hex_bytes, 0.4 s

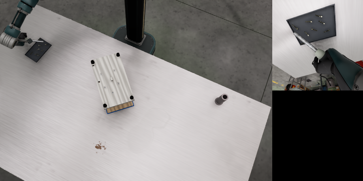R -704 1248 781, -11 31 94, -17 93 -33, 0, tips 35 64 102, 20 38 68, 5 36 68, -9 32 64, -21 30 61. Base. Camera 1310, 1 95 31, 100 -1 0

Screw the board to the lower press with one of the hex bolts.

8217CB83E8BA8B390EFFF800800800800800800800800800800800800800800800800800800
